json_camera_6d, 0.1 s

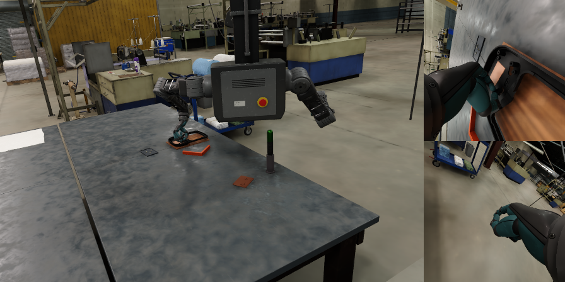R 720 -161 2226, 9 90 43, 23 -44 87, 0, tips 33 78 94, 28 110 122, 6 40 64, -10 38 59. L -191 4 2115, 41 91 -6, 86 -37 35, 0, tips 18 -35 106, 19 -55 108, 7 -44 66, -10 -42 58. Base. Camera 772, -8 -93 -36
{"right": {"position": [0.720, -0.161, 2.226], "rotation": [-0.968, -0.021, 0.251, 0.234, -0.444, 0.865], "gripper": 0.000, "thumb": [0.033, 0.078, 0.094], "index": [0.028, 0.110, 0.122], "middle": [0.006, 0.040, 0.064], "ring": [-0.010, 0.038, 0.059]}, "left": {"position": [-0.191, 0.004, 2.115], "rotation": [-0.297, 0.194, 0.935, 0.860, -0.371, 0.350], "gripper": 0.000, "thumb": [0.018, -0.035, 0.106], "index": [0.019, -0.055, 0.108], "middle": [0.007, -0.044, 0.066], "ring": [-0.010, -0.042, 0.058]}, "base": [0.000, 0.000, 0.000]}

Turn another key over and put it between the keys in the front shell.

{"right": {"position": [0.720, -0.161, 2.226], "rotation": [-0.968, -0.021, 0.252, 0.234, -0.444, 0.865], "gripper": 0.000, "thumb": [0.033, 0.078, 0.094], "index": [0.028, 0.110, 0.122], "middle": [0.006, 0.040, 0.064], "ring": [-0.010, 0.038, 0.059]}, "left": {"position": [-0.192, 0.004, 2.118], "rotation": [-0.297, 0.193, 0.935, 0.860, -0.371, 0.350], "gripper": 0.000, "thumb": [0.018, -0.038, 0.104], "index": [0.020, -0.051, 0.106], "middle": [0.007, -0.044, 0.066], "ring": [-0.010, -0.042, 0.058]}, "base": [0.000, 0.000, 0.000]}
